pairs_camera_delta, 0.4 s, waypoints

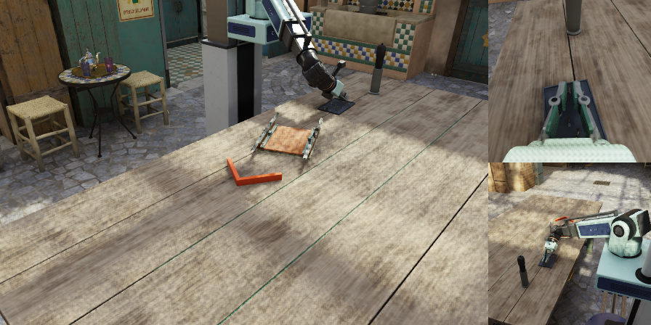R 405 -270 1634, 61 23 76, 67 37 -65, 10. Base. Camera 610, 0 -87 -50

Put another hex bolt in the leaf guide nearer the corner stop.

position x=+0 y=+8 z=+7 | base forward=+0 left=+0 turn_left=+0.0
